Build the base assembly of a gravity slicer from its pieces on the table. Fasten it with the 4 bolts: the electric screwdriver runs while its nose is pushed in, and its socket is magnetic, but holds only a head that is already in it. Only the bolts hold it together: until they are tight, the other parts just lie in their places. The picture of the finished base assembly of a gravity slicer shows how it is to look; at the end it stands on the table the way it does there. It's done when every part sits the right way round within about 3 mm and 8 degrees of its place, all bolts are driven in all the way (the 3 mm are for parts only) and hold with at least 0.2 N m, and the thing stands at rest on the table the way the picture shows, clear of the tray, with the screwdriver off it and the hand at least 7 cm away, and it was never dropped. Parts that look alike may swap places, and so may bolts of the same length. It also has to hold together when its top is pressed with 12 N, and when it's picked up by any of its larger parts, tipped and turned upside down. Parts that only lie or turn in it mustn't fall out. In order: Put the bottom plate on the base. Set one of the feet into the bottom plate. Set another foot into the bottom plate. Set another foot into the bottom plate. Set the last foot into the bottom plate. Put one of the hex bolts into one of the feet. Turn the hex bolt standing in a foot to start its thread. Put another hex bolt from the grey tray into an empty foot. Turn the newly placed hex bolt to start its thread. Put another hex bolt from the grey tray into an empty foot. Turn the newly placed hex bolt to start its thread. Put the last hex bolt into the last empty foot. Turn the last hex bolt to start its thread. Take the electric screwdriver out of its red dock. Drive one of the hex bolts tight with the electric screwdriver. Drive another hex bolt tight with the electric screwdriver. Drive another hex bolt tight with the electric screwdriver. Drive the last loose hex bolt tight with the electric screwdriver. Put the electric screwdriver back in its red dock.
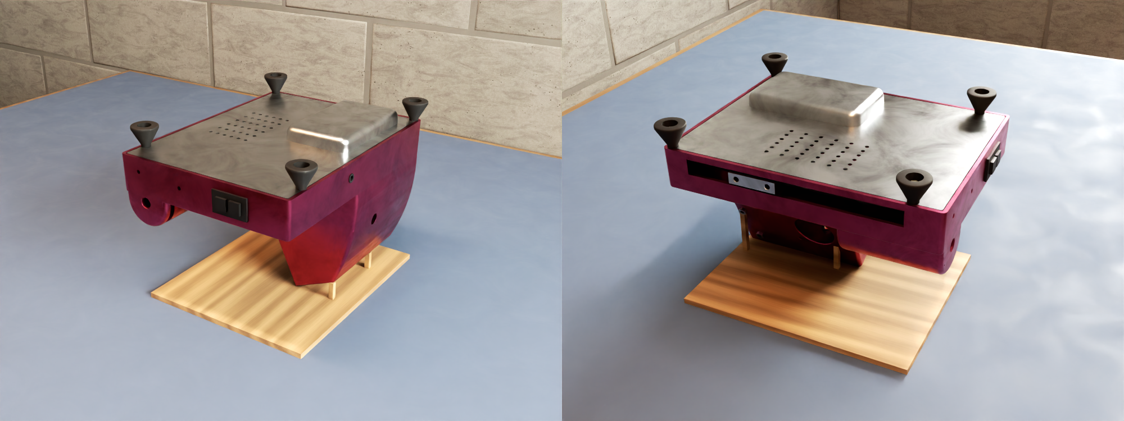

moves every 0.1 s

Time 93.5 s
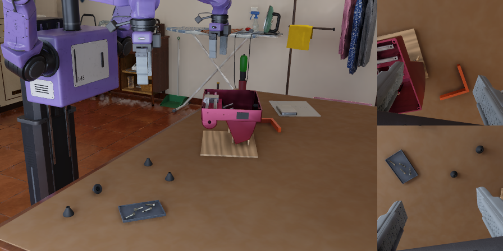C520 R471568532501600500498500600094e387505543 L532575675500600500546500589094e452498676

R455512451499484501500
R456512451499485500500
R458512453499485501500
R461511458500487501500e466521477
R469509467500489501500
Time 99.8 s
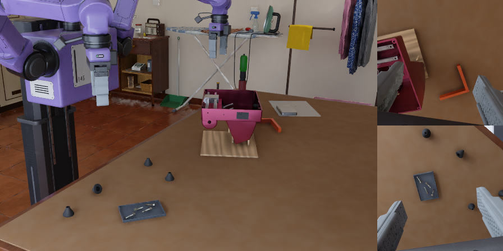C520 R447575506500600499469501595094e366516528 L532575676500600500546500589094e452498676

R503499501500499500500 L499500503 B500500508
R508499504500498500500 L498500509500498500500 B500500517
R516499508500497500500 L496500518500496500500 B500500528
R522500513500496500500 L494501525500495500500 B500500538
R525500516500495500500 L492501529500495500500 B500500547
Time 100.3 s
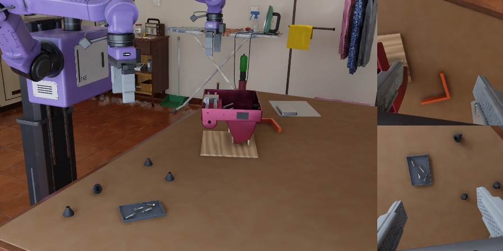C520 R464575515500600500457500590094e378515528 L527575694500600501535499594094e448498682

R525500517500494500500 L491501528500495500500 B500500554
R523500516500494500500 L489500526500495500500 B500500562
R520500515500495499500 L488499523500495500500 B500500569
R517500516500496499500 L488499521500495500500 B500500574
R514499516500496499500 L488500518500496500500 B500500578
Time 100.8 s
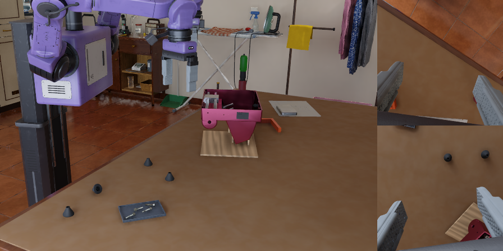C520 R500575545500600500432500573094e413514534 L505575735500600500504500600094e435496698

R511499514 L489500515500497500500 B500500582
R509499512500497500500 L490500512500497500500 B500500585
R507500510 L492500509 B500500586
R504500508500498500500 L493500506500498500500 B500500586
B500500585
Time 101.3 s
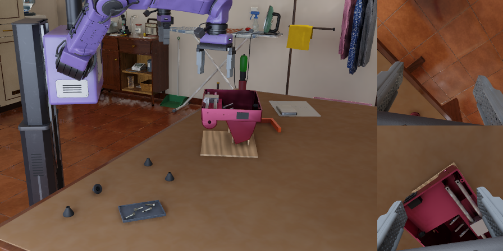C520 R526575589500600500411500546094e447513551 L468575770500600500471500596094e414496712

R500499500 L499499500 B500500582
R498499496 L503499498500501500500 B500500579
R498499492500502499500 L507499496e506501497 B500500574
R497500489 L510500494500502500500 B500500568
R497500485500503500500 L514500493500503500500 B500500560
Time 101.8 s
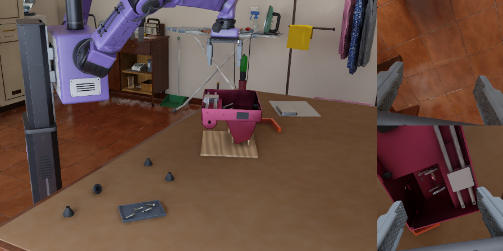C520 R535575626501600500403501522094e470513570 L434575786500600500448500585094e396496717

R497501481500503500500 L517500493500504500500 B500500553
R498500478500504500500e495504482 L520499493500504500500 B500500544
R498500476500505500500 L522499493500504500500 B500500536
R499500474500505500500 L525499492500505500500 B500500526
R499500472500505500500 L527500491500505500500 B500500516
